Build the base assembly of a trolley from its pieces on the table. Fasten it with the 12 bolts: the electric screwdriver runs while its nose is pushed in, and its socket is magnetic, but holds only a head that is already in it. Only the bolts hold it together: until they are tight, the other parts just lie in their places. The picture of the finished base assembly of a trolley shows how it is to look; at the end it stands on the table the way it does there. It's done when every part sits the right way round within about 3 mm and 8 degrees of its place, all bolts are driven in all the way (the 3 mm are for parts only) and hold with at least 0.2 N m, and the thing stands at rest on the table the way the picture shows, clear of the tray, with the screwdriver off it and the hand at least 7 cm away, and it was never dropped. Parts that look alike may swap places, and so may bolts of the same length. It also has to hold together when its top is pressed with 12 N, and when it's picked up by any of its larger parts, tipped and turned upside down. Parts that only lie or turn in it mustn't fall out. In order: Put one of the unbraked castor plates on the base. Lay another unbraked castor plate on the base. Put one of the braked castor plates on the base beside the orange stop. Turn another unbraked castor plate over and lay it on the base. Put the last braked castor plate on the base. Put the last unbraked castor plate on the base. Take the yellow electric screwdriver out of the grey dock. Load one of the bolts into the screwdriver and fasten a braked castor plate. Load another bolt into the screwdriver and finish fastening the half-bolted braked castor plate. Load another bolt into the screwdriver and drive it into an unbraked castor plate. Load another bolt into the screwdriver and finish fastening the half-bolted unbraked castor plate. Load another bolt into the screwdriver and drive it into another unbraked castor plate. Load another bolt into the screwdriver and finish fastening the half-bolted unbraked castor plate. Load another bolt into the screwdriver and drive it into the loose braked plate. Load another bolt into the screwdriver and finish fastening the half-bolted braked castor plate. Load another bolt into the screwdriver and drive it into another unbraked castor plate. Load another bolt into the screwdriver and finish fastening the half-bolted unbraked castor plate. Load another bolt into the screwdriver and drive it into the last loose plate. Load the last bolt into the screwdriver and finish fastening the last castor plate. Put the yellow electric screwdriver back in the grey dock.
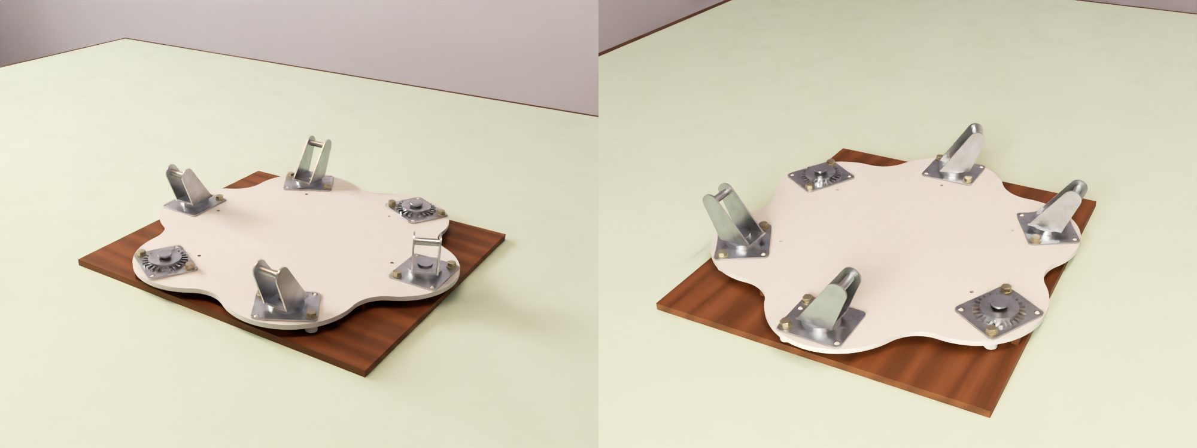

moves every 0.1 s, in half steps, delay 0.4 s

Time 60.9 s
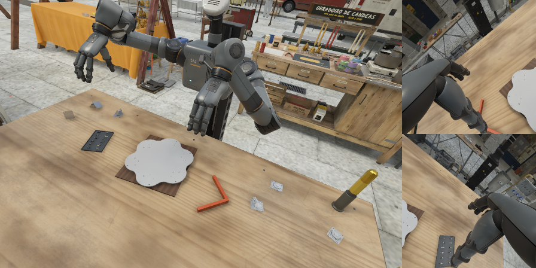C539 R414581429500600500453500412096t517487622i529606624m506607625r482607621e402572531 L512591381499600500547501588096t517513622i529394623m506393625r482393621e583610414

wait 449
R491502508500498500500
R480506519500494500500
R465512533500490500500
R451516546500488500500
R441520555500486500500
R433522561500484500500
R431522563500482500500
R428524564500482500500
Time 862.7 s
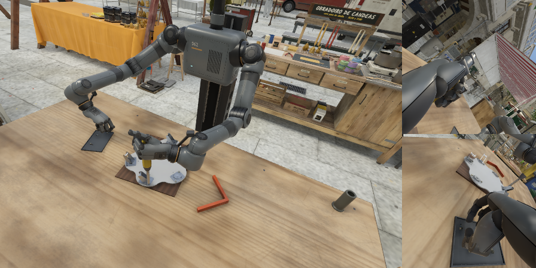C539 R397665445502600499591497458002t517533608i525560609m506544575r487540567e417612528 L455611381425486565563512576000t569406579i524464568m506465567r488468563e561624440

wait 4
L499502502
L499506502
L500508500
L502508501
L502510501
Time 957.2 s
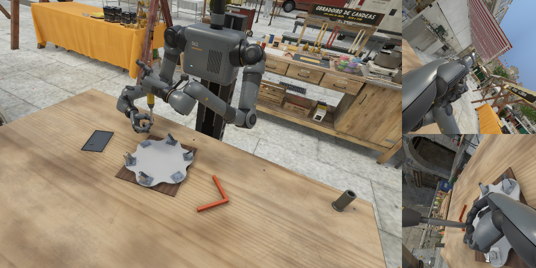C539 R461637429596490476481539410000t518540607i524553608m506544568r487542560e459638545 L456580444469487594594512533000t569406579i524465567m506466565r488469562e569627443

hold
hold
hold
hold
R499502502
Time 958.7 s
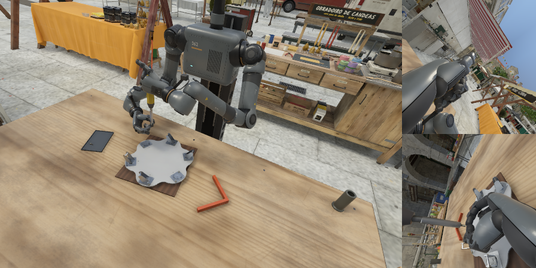C539 R461640429592489462469539413000t518542607i524552608m506544569r487542561e464638550 L456580444469486594594512533000t569406579i524465567m506466565r488469562e569627443

Ri499494497m500501498r500501498
Rt501506497m500501498
Rr500500499
Rm500500499r500500499
Rt502506497
hold
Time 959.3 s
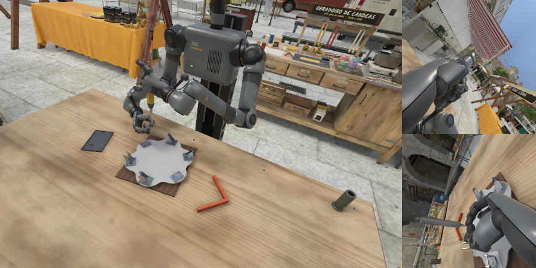C539 R461640428592489462469539414000t517543607i524550608m506545564r486543557e464638550 L456580444469486594594512533000t569406579i524465567m506466565r488469562e569627443

hold
hold
Ri500494496
Li500499495
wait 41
Rt501503498i500498498m500499502r500499502
Rt501496500i501504500m500500506r500499505
Rt500491501i501509501m500499510r500497507
Rt500491501m500500509r500498507
Rr500499505
Rm500500502
hold
hold
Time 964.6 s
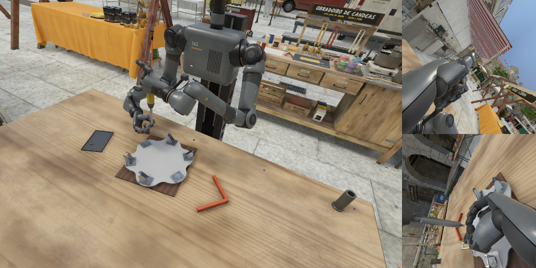C539 R461640428592489462469539414000t517539607i525555608m506544570r487541561e464638550 L456580444469486594594512533000t569406579i524465567m506466565r488469562e569627443

hold
R499502502 L500496500
R485512508 L497488495498498499500
R467522513 L490482486498494499500
R445528515503506509500 L478492470498488499500
R424530515507512519500 L468506453500482500500
R409524510512518531500 L458514439500476500500
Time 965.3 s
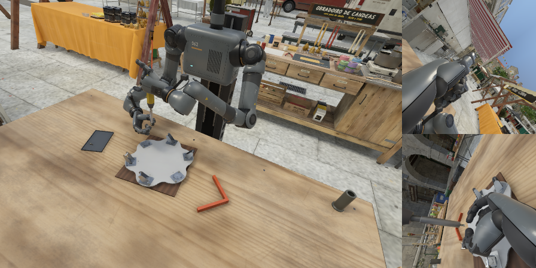C539 R461640429592489462469539413002t517533607i525559609m506544575r487540566e464638550 L456580444469486594594512533000t569406579i524465567m506466565r488469562e569627443

R403514504515522540500 L450518430498470499500
R401510503520526544500 L447520427498468499500
R401510501522528544500 L447524427498468499500
R406508499525528543500 L447528427498468499500
R415508499526528544500e488500486 L450534430499470498500e478486489
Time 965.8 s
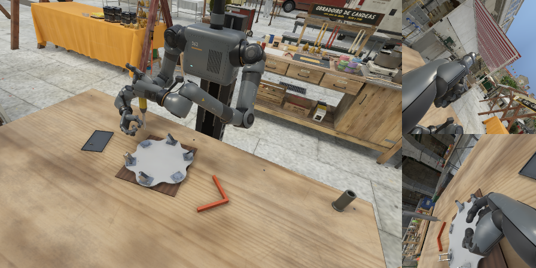C539 R441648432588508452453538420002t517533607i525559609m506544575r487540566e458637552 L447581431454486588587512547000t569406579i524465567m506466565r488469562e565625441

R421506497528530544500 L457538441501474498500e486484483
R430506495531530543500 L466544452500478500500
R440506496531530541500 L478554468498484499500e493496496
R447506496534530540500 L488562484e505494491
R452506494536530538500 L496560493499496498500e506498495
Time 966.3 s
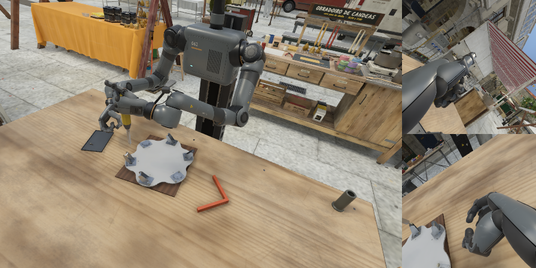C539 R414653431561553441422527444002t517533607i525560609m506544575r487540566e450634552 L432589410432487572571511570000t569406579i524465567m506466565r488469562e557623439

R456506493537530536500 L499548498
R458508493540530535500 L500536500
R461510492540530533500 L500524500
R461512490541530531500 L501514502
R461516490541528529500 L501504502
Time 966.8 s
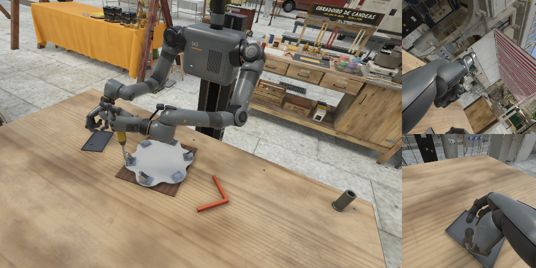C539 R396655431519586452404507474002t517533607i525560609m506544575r487540566e448635542 L428604404425487565564511576000t569406579i524465567m506466565r488469562e555621438

R465522491539524524500
R473528494530520519500
R485530495517512512500
R494528498507506504500
R499518502501502502500
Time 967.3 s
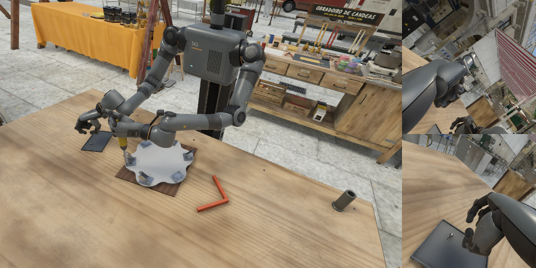C539 R383660430483598488401483499002t517533607i525560609m506544575r487540566e443632524 L428609404425487565564511576000t569406579i524465567m506466565r488469562e554623440

hold
hold
hold
hold
hold
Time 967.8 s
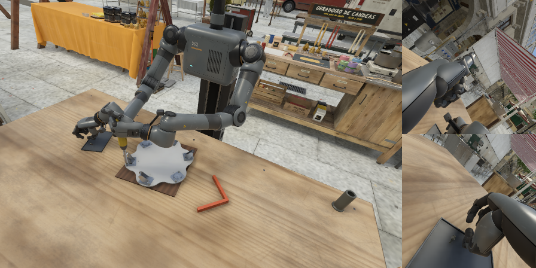C539 R380666429475597501403475505002t517533607i525560609m506544575r487540566e442629515 L427609404425487565564511576000t569406579i524465566m506466565r488469562e554623440

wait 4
L502502501e504496493
L501506502e507494490
L501506502
L500504500e505494491
L500502500
L502502501
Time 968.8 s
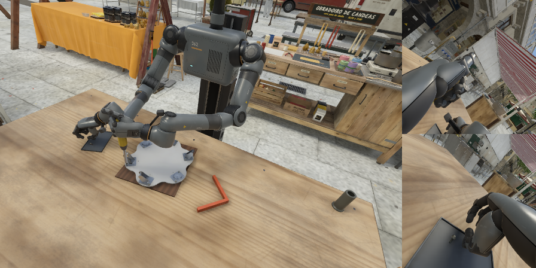C539 R380666429475597501403475505002t517533607i525560609m506544575r487540566e442629515 L428610404425487565564511576000t569406579i524465566m506466565r488469562e554623440

L502502501
L500502500
hold
L500502500
hold
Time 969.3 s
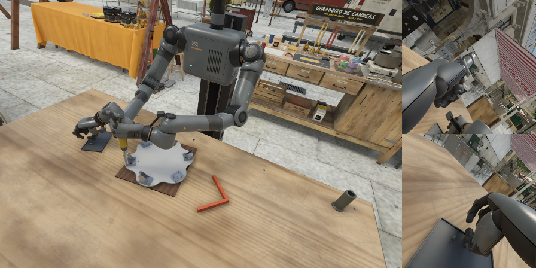C539 R380666429475597501403475505002t517533607i525560609m506544575r487540566e442629515 L428611404425487565564511576000t569406579i524465566m506466565r488469562e555622439

L500502500r500497494
hold
hold
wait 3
L499502502
L497500503
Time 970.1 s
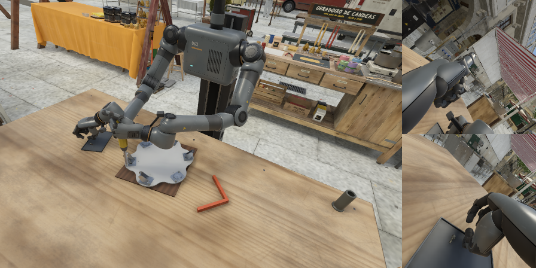C539 R380666430475597501403475505002t517533607i525560609m506544575r487540566e442629515 L428611404425488565564511576000t569406579i524465566m506466565r488469562e555622439

hold
L498500501
L498500501m500497494
L498498501
L500498500
L505498497m500497493
hold
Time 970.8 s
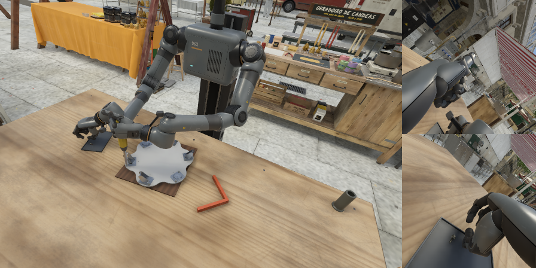C539 R380666429475597501403475505002t517533607i525560609m506544575r487540566e442629515 L427611405425488565564512576000t569406579i524465566m506466565r488469562e555622439

hold
L502498501
hold
hold
L500498500
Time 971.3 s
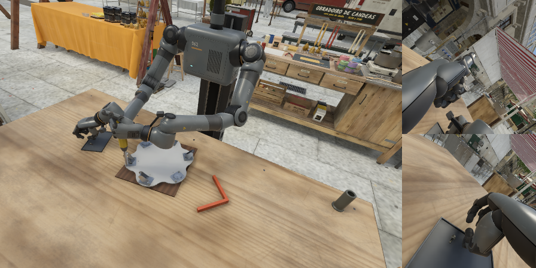C539 R380666429475597501403475505002t517533607i525560609m506544575r487540566e442629515 L427611404425488565564511576000t569406579i524465566m506467565r488469561e555622439

hold
Le480516532
hold
L500500500
L502500494
L504500493
L503500497
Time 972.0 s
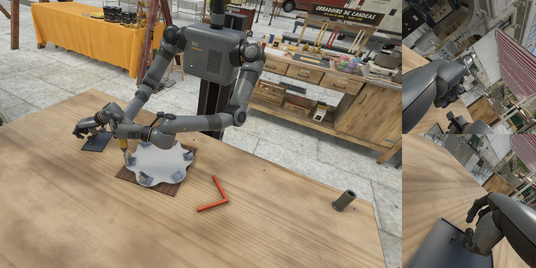C539 R380666429475597501403475505002t517533607i525560609m506544575r487540566e442629515 L428611404425487565564511576000t569406579i524465566m506467565r488469561e553624442

L500502506
L500500515
L500500513
hold
L497500497
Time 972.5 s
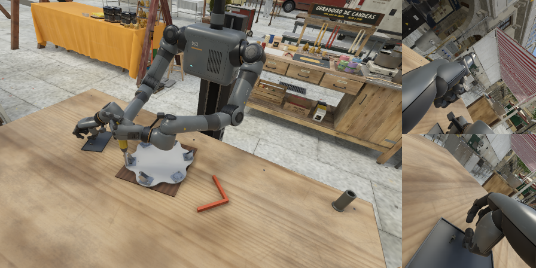C539 R380666429475597501403475505002t517533607i525560609m506544575r487540566e442629515 L428612403425486565564511576000t569406579i524465566m506467565r488469561e552624443

L492500491
L494500492
Lr500497495
L506500502
L511500503
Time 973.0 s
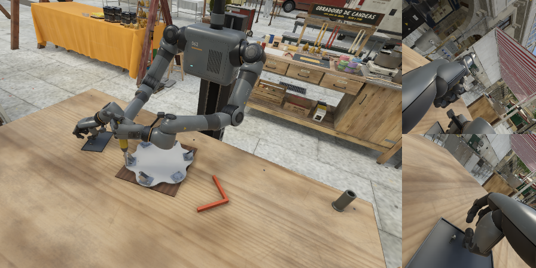C539 R380666429475597501403475505002t517533607i525560609m506544575r487540566e442629515 L428612405425487565564512576000t569406579i524465566m506467564r488469561e552625444

L511502503
hold
L496500501
L489502503
L489502503
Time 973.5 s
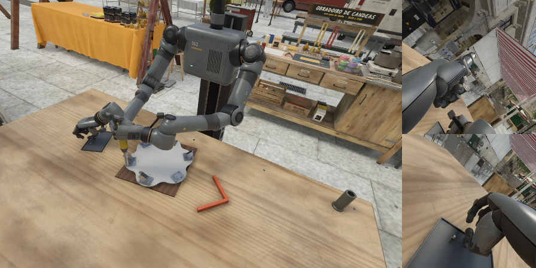C539 R380666429475597501403475505002t517533607i525560609m506544575r487540566e442629515 L428613404425487565564511576000t569406579i524465566m506467564r488469561e552624444

Lr500497495
L502500499
L505500497
L505500497
hold
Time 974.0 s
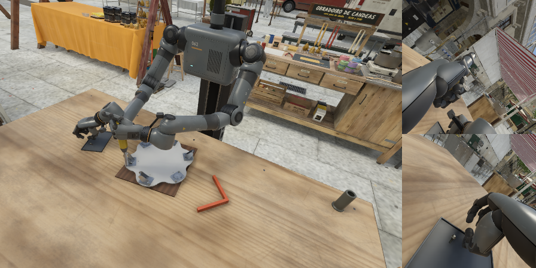C539 R380666430475597501403475505002t517533607i525560609m506544575r487540566e442629515 L427613405425488565564511576000t569406579i524465566m506467564r488469560e552624444

L502500499
hold
hold
L501500498500500500500
hold
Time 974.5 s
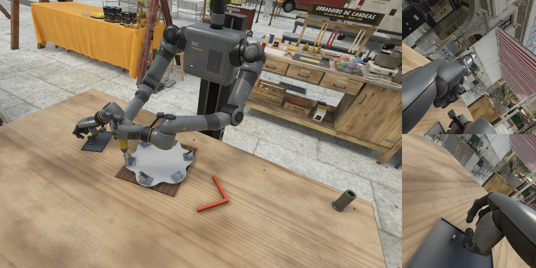C539 R380666430475597501403475505002t517533607i525560609m506544575r487540566e442629515 L427613404425488565564511576000t569406579i524465566m506467564r488469560e552624444

L500500500
Le460516550
hold
L499504502
L500508500
L501508498
L501506498
L500508500
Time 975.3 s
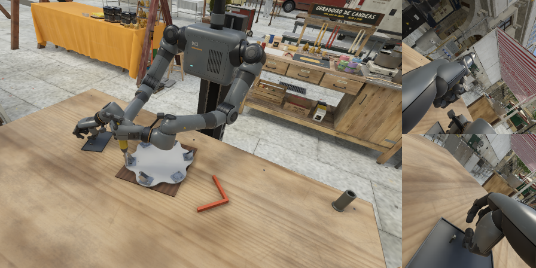C539 R380666430475597501403475505002t517533607i525560609m506544575r487540566e442629515 L428613404425487565564511576000t568406579i524465566m506467564r488469560e547627450

hold
L501508498
L501508496
hold
hold
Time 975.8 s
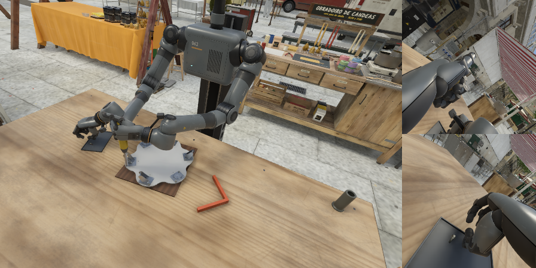C539 R380666430475597501403475505002t517533607i525560609m506544575r487540566e442629515 L428614405425488565564511576000t569406579i524465566m506467564r488469560e547626450

L501508498
hold
Le490502512
L501508498
L499510498
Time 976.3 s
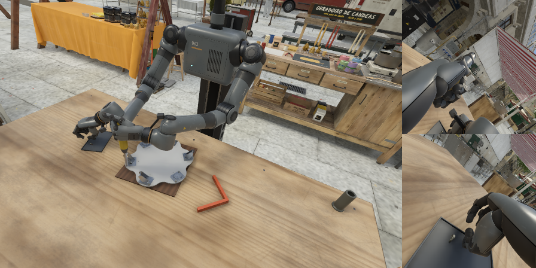C539 R380666430475597501403475505002t517533607i525560609m506544575r487540566e442629515 L428614405425488565564511576000t569406579i524465566m506467564r488469561e547626450

hold
L501508498
hold
L501510498
hold
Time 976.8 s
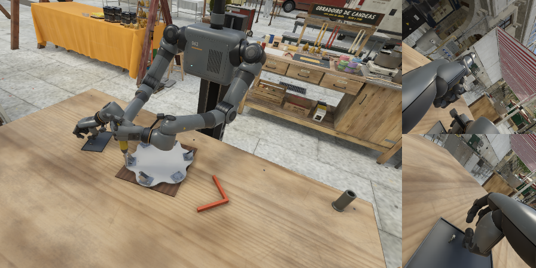C539 R380666430475597501403475505002t517533607i525560609m506544575r487540566e442629515 L427614405425488565564511576000t569406579i524465566m506467564r488469561e546627451

hold
L501510498
hold
hold
hold
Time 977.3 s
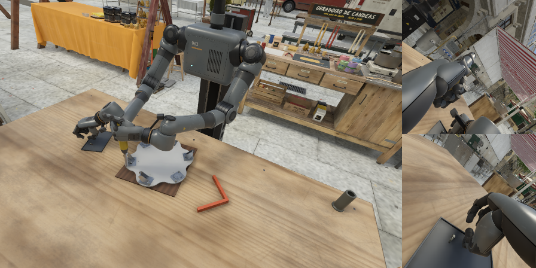C539 R380666430475597501403475505002t517533607i525560609m506544575r487540566e442629515 L427615405425488565564511576000t569406579i524465566m506467564r488469561e546627452

L501510496
hold
L501510498
hold
hold
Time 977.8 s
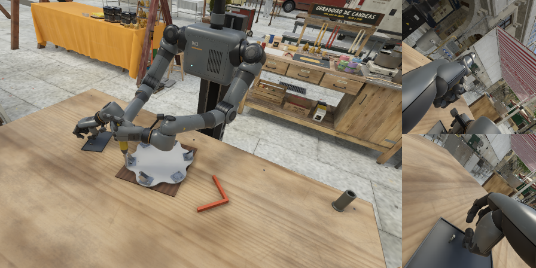C539 R380666430475597501403475505002t517533607i525560609m506544575r487540566e442629515 L427615405425488565564511576000t569406579i524465566m506467564r488469561e546627452

L501510498
R499506496
R500512494
R502516492 L501512498m500497493
R502518492502500499500
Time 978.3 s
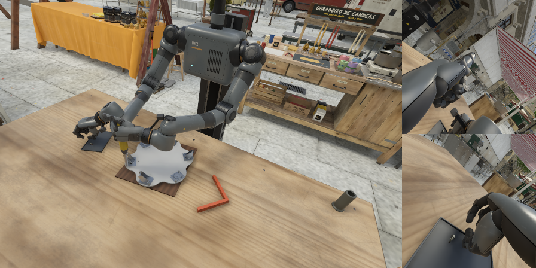C539 R380666430475597501403475505002t517533607i525560609m506544575r487540566e442629515 L427615405425488565564511576000t569406579i524465566m506467564r488469561e546627452

R500516494
R497512495
R498508493
R500506492
R500504492
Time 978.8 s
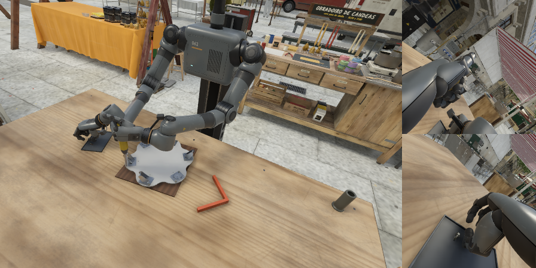C539 R380669429475597501403475505002t517533607i525560609m506544575r487540566e443629513 L427615405425489565564511576000t569406579i524465566m506467564r488469561e546627452

R501502490
R501502490500494500500
R499502489500484500500
R499502489500478500500
R499502489500472500500
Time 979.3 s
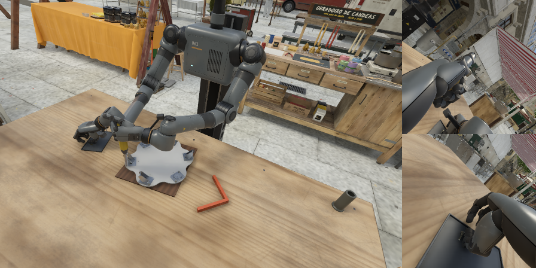C539 R380671427475597502403475505002t517533607i525560609m506544575r487540566e443628512 L427615405425489565564511576000t569406579i524465566m506467564r488469561e546627452

R500502487500468500500e482502532
R498502485500466500500
R499500483500466500500
R501502484500468500500
R502502486500468500500
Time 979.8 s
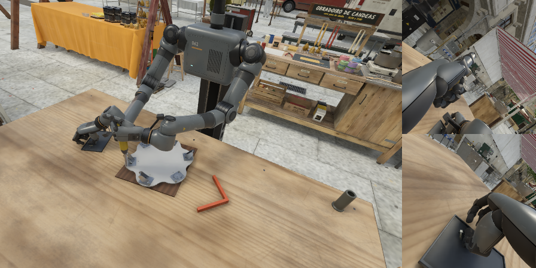C539 R381671424475597498404475489002t517533607i525560609m506544575r487540566e441629515 L427615405425489565564511576000t569406579i524465566m506467564r488469561e546627452

R502502486498468499500
R501500490498476499500
R499498496500486500500
R499492498500492500500
R499484498
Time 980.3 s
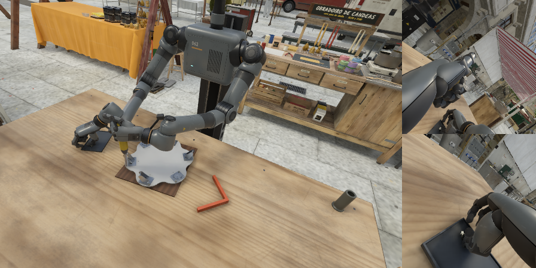C539 R381671420477597491412475459002t517533607i525560609m506544575r487540566e437628522 L427615405425489565564511576000t569406579i524465566m506467564r488469561e546627452

R500480500501506498500
R501484502500514494500
R508488502499524491500
R511494503499536489500e515504471
R513496504498546487500
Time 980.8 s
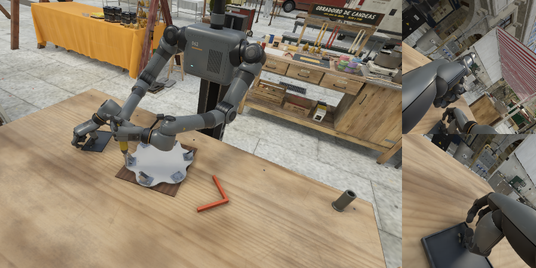C539 R381669419478597487418475448002t517533607i525560609m506544575r487540566e434627525 L427615405425489565564511576000t569406579i524465566m506467564r488469561e546627452

R515498507495550484500
R517496507493552483500
R517498507492552485500
R515498507493548488500
R515500507495542490500
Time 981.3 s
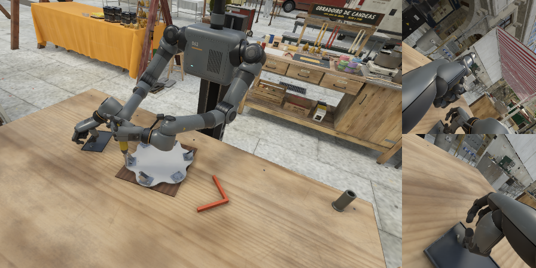C539 R384665421485598490404483478002t517533607i525560609m506544575r487540566e440629517 L427615405425489565564511576000t569406579i524465566m506467564r488469561e546627451

R511498503495530494500
R506500500497520495500
R502500499499512498500
hold
R498504499500500500500
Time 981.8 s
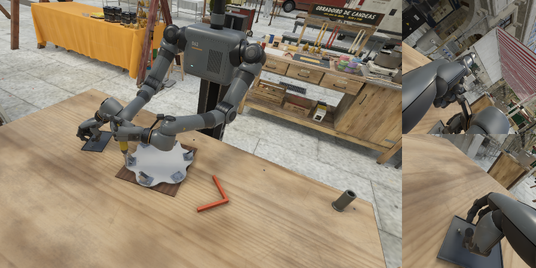C539 R389664423492599487402495519002t517533607i525560609m506544575r487540566e446629510 L427615405425489565564511576000t569406579i524465566m506467564r488469561e546627452

hold
hold
hold
hold
hold
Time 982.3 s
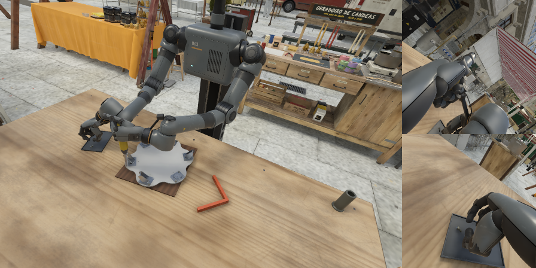C539 R390664423493599486404497529002t517533607i525560609m506544575r487540566e447629507 L427615405425489565564511576000t569406579i524465566m506467564r488469561e546627451

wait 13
R501504498500504500500e494496498
R501508496500512500500
R499512496500518500500e490488484
R498514493500524500500
R498514493500526500500
R500514494500522500500
R497516495500516500500
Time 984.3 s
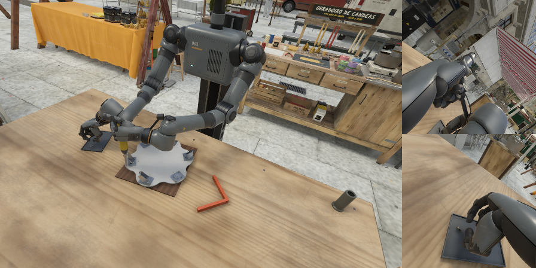C539 R390664423492599486406497533002t517533607i525560609m506544575r487540566e447628507 L427615405425489565564511576000t569406579i524465566m506467564r488469561e546627452

R499518496500510500500
R499516498
hold
hold
hold
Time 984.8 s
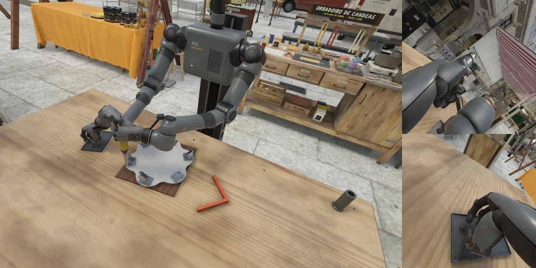C539 R389668422489599488414497552002t517533607i525560609m506544575r487540566e447625500 L427615405425489565564511576000t569406579i524465566m506467564r488469561e546627452

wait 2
R499504498
R499508498
R501510498
R500510500
R500508500
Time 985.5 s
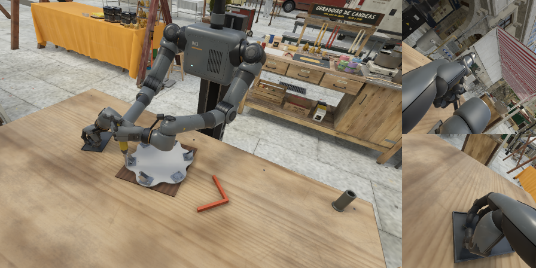C539 R389670422489599488415497553002t517533607i525560609m506544575r487540566e447624499 L427615405425489565564511576000t569406579i524465566m506467564r488469561e546627452

R499506498
R499506498
R499506498
R501506498
R499502498
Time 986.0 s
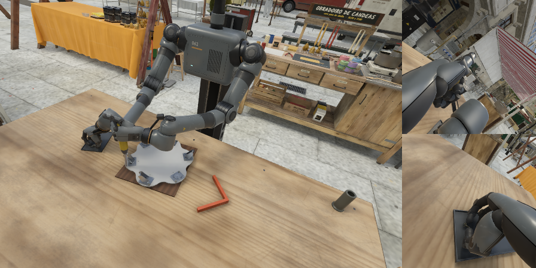C539 R389672422489599488415497553002t517533607i525560609m506544575r487540566e448624499 L427615405425489565564511576000t569406579i524465566m506467564r488469561e546627452

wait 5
Rt500499501
Rt500500501
Rt501503500i500497499m500500499
Rt501504499m500500497r500500497
Ri500497499
Rt500503499i500498499m500500497r500500497
R501504498i500498499m500500497r500500497
Rm500500497r500500497
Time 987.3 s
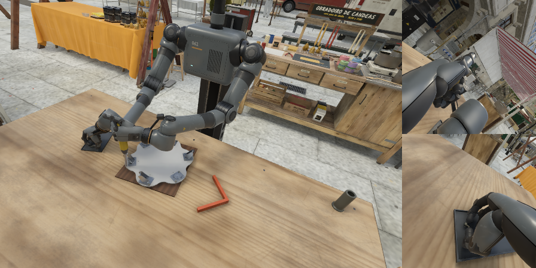C539 R389672422489599488415497553001t517534608i525559609m506544575r487540566e448624499 L427615405425489565564511576000t569406579i524465566m506467564r488469561e546627452

Rt500501500m500500497
R498504499t500501500i500499500m500500497r500501498
Ri500499500m500500497
Rt499498502i500501502m500500506r500500506
R499506498m500500506r500499506
